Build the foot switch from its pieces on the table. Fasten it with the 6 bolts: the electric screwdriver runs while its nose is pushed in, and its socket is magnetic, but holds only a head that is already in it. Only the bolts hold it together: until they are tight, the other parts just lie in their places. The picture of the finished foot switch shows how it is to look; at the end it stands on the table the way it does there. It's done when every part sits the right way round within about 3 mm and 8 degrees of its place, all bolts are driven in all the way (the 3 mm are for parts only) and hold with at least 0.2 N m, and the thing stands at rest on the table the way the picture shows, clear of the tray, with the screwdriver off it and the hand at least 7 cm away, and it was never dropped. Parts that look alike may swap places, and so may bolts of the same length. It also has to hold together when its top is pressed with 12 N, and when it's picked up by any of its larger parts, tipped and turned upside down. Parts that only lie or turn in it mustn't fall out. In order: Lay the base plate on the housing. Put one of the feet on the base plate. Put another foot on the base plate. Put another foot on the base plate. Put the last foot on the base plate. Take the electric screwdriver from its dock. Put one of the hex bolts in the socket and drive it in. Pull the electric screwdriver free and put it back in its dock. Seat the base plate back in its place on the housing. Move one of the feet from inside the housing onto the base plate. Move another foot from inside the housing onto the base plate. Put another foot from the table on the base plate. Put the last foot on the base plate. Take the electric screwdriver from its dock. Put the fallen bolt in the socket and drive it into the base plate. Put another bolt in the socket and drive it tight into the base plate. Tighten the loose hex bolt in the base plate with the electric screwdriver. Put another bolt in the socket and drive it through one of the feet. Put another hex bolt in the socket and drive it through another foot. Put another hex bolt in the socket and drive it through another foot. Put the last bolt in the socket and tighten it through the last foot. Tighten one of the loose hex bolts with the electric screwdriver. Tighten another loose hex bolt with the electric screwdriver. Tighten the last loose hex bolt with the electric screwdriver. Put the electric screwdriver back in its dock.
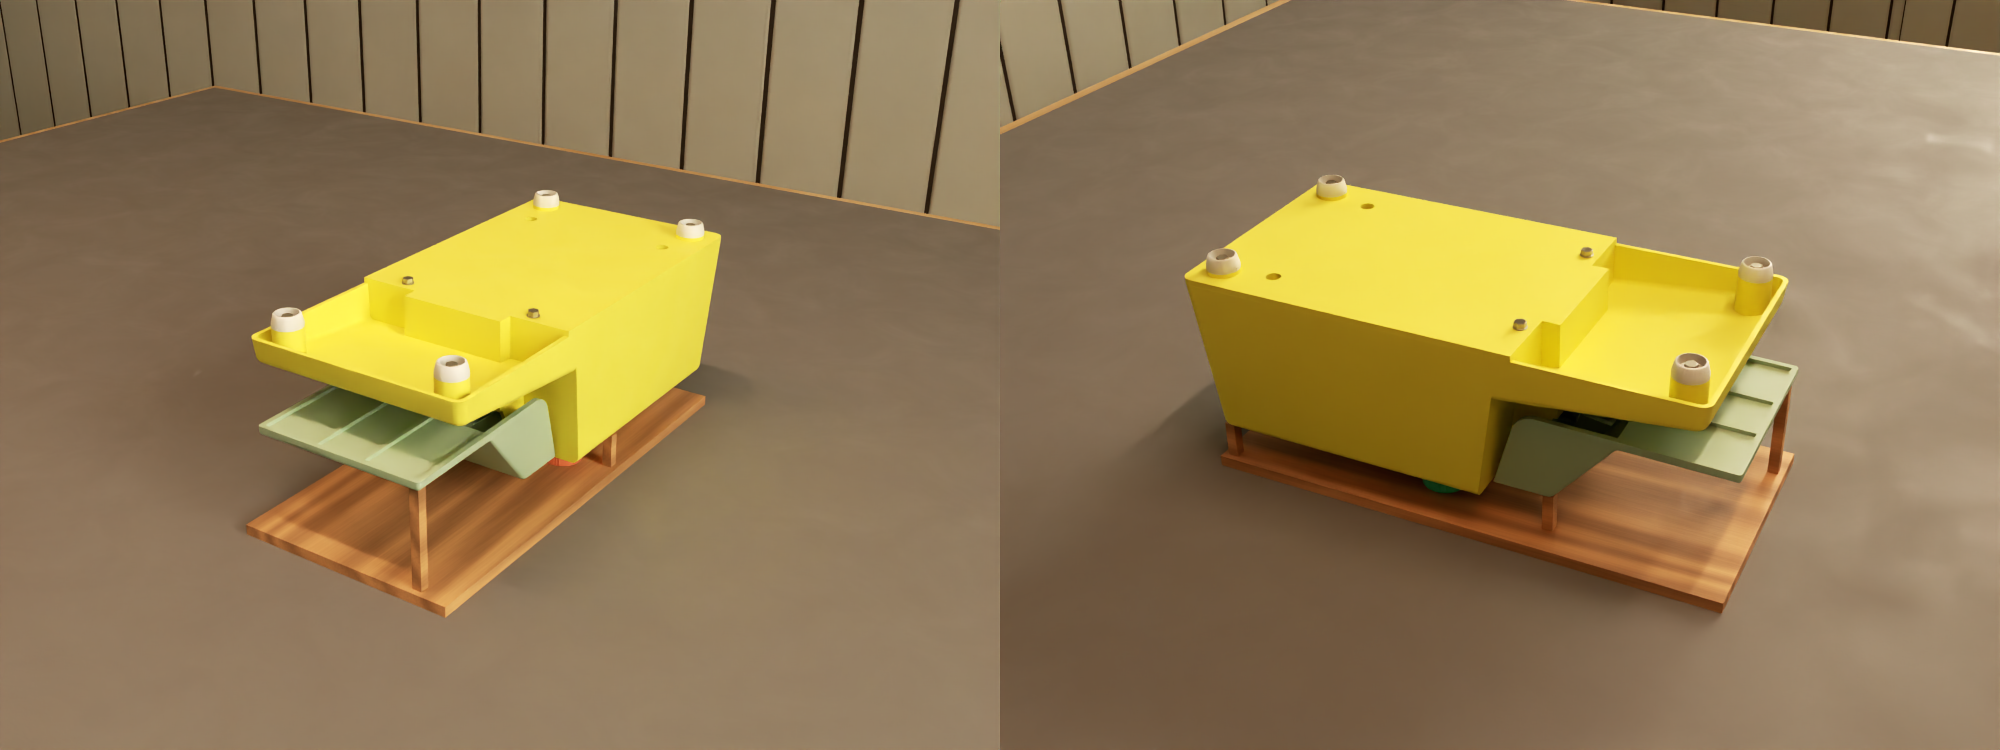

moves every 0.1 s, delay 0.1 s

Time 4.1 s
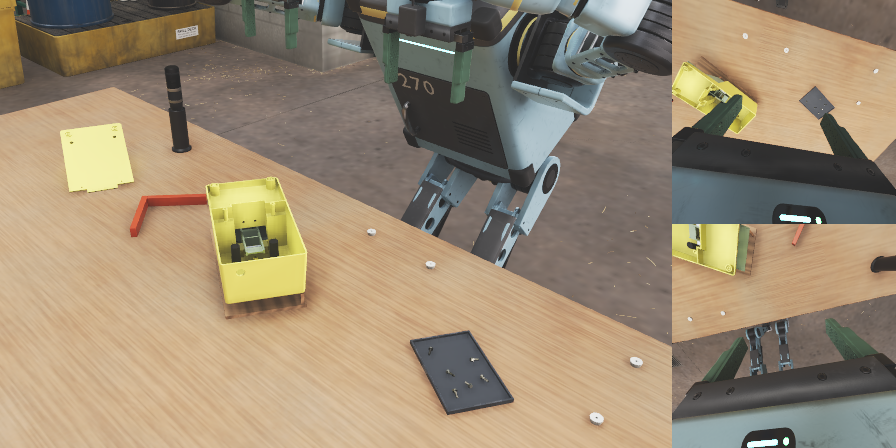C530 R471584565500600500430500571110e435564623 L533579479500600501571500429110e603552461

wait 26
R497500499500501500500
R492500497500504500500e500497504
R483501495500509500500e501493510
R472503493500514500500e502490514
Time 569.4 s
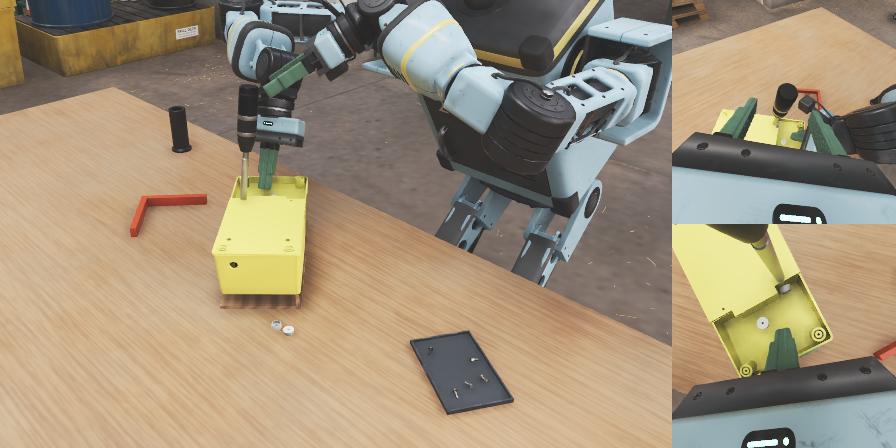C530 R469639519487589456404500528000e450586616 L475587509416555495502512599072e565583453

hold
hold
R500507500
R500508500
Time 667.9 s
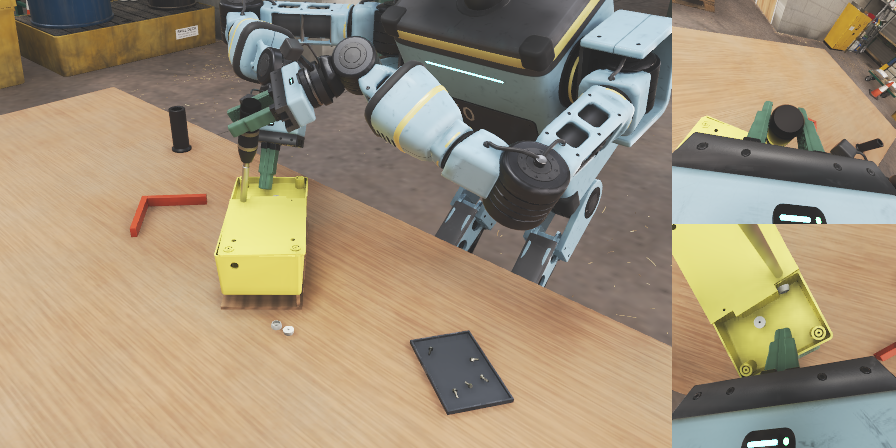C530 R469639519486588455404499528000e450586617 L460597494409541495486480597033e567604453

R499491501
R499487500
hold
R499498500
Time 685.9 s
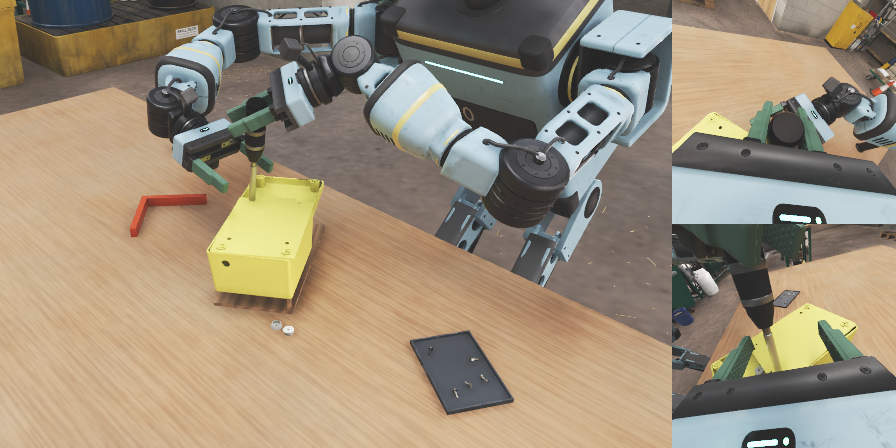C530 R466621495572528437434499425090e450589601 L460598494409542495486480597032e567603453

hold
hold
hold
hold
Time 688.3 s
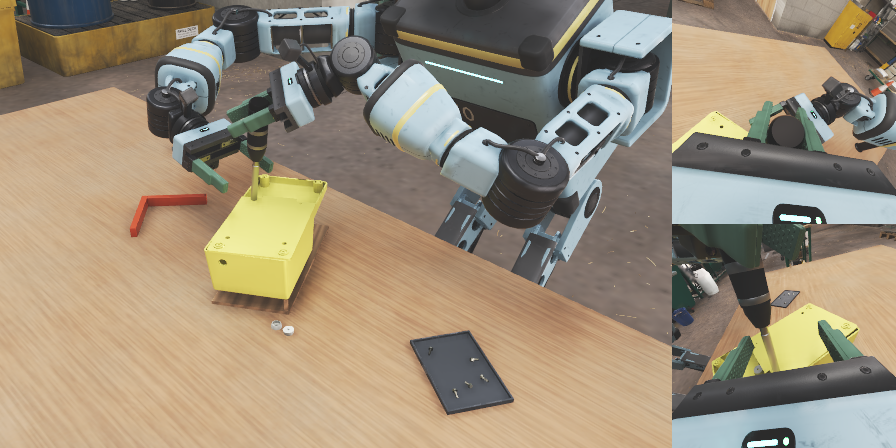C530 R466621495572528437434499425090e450589601 L460598495409542496486479597032e567603453

hold
hold
hold
hold
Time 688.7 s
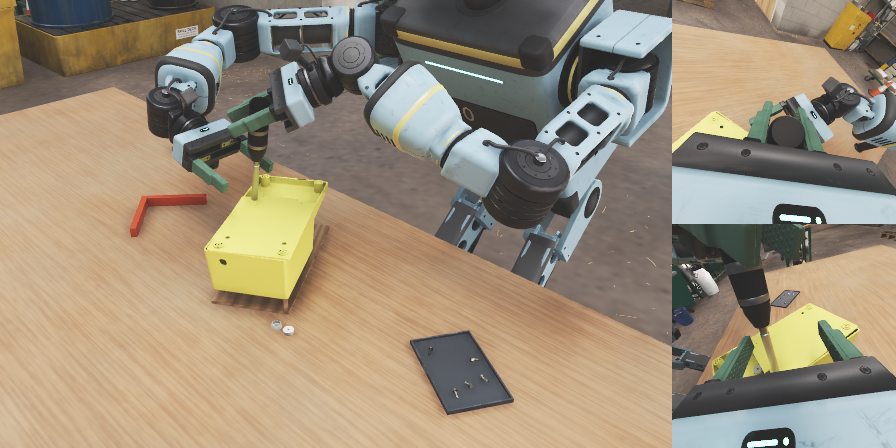C530 R466621495572528437434499425090e450589601 L460598495409542496486479597032e567603453

hold
hold
hold
hold
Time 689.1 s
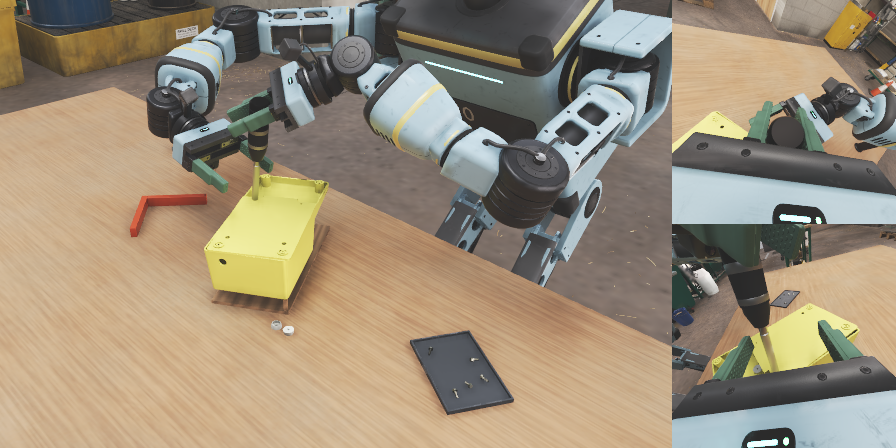C530 R466621495572528437434499425090e450589601 L460598495409541496486479597032e567604453

hold
hold
hold
hold
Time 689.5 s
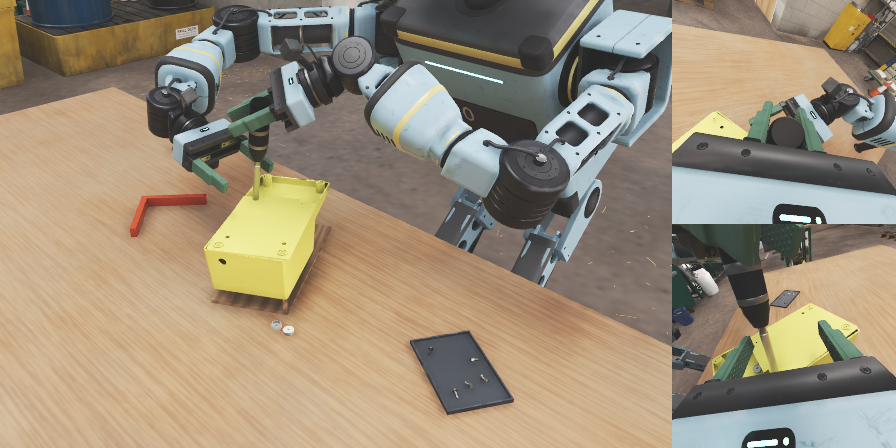C530 R466621495572528437434499425090e450589601 L460597495409541496486479597033e567604453

hold
hold
hold
hold
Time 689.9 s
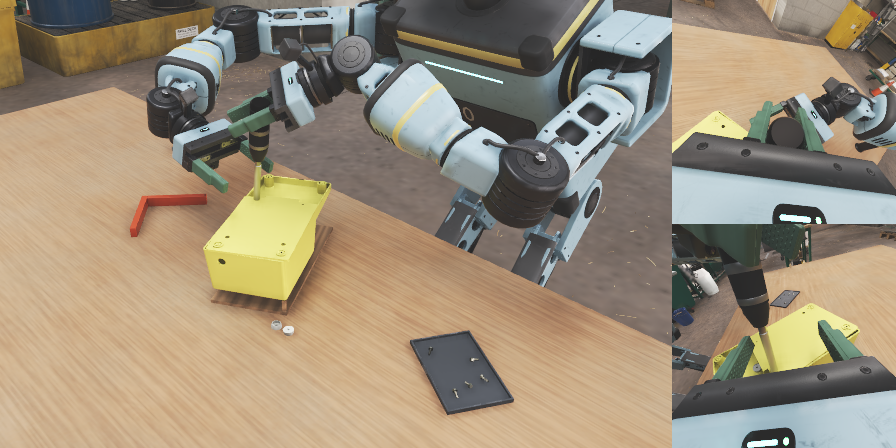C530 R466621495572528437434499425090e450589601 L460598494409542495485479597033e567603453

hold
hold
hold
hold
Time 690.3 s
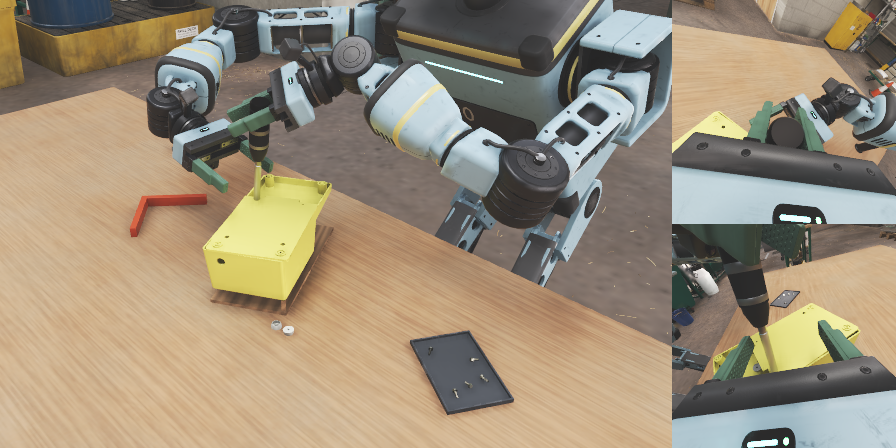C530 R466621495572528437434499425090e450589601 L460597494409541496486479597032e567604453

hold
hold
hold
hold
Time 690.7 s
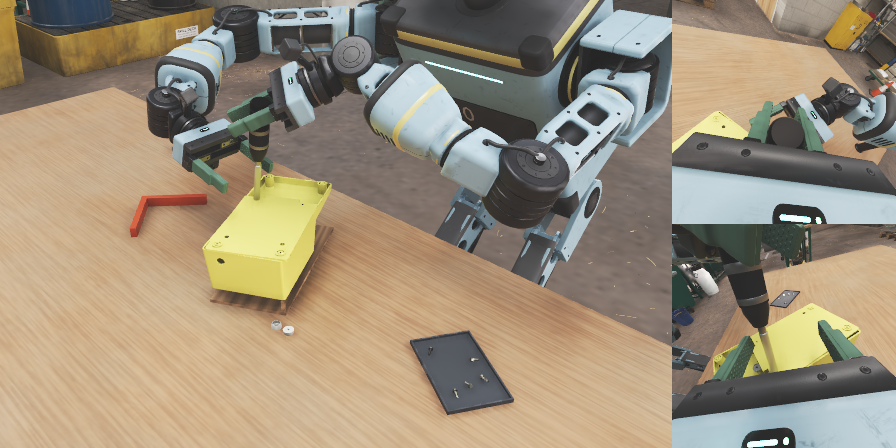C530 R466621495572528437434499425090e450589601 L460597494409541496486479597032e567604453

hold
hold
hold
hold
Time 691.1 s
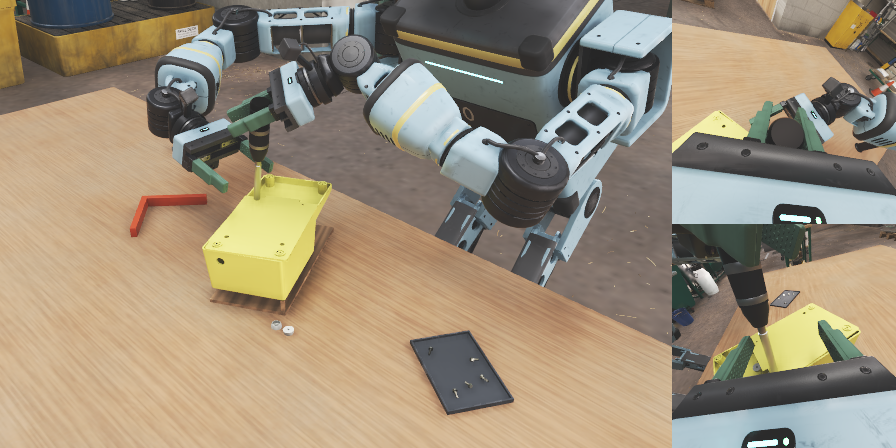C530 R466621495572528437434499425090e450589601 L460598495409542496486479597032e567604453

hold
hold
hold
hold
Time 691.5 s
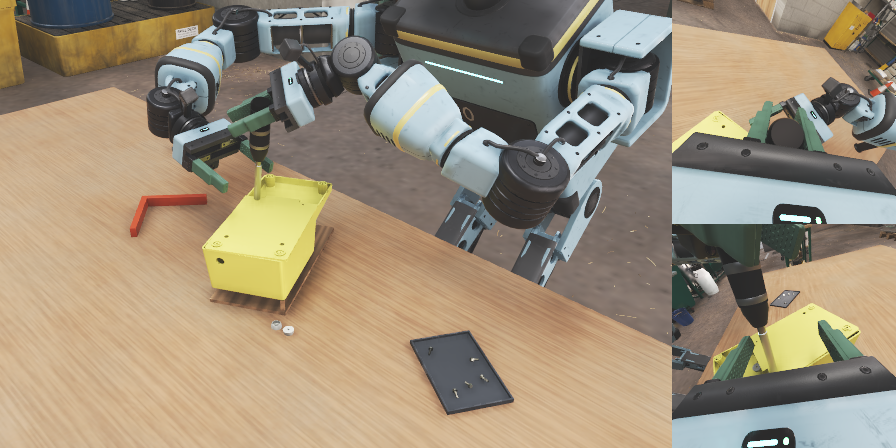C530 R466621495572528437434499425090e450589601 L460598495409542496486479597032e567604453

R498500500
R496499502
R493497505
R490495508
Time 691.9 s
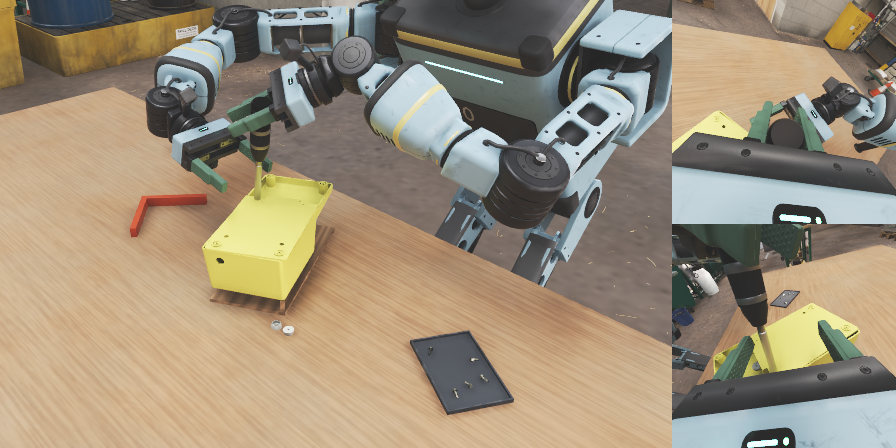C530 R465621496572528437434500425090e450589601 L460598495409542496486479597032e567604453

R486492512
R482490515
R481490516
R481490515
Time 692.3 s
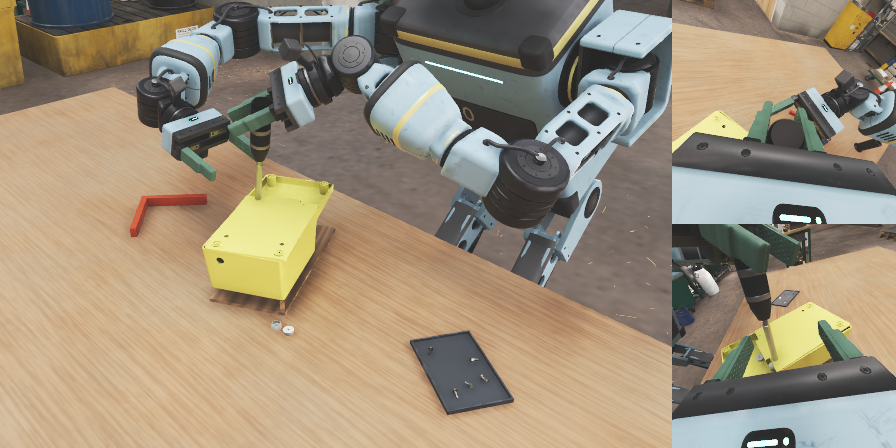C530 R460618501572528437434500425090e449588605 L460598495409542496486479597032e567604453

R482488515501500501500
R483486516502501502503
R490483516504502504500
R498478515507502506466
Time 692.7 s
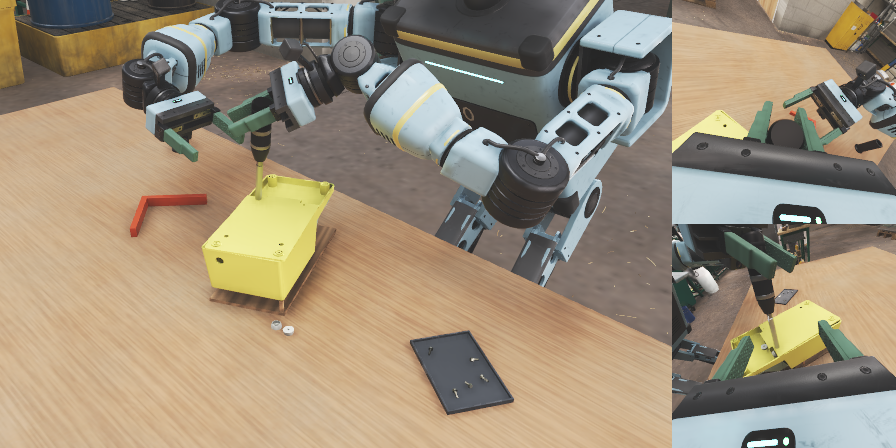C530 R452612508571530437434500425093e450586609 L460598494409542495485478596033e567604453

R510478513510503508500
R521482512513505510460
R530492509514505512460
R536504506514505513460
